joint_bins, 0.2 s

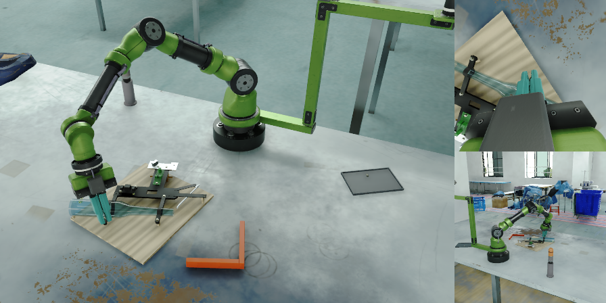R joints 47 53 41 78 -32 61 -84, 517 -137 53, 20 28 -94, 83 -56 0, 6. Camera 1054 430 787, -73 -33 -60, -41 91 0

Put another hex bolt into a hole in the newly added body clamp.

128 128 128 128 128 127 128 0
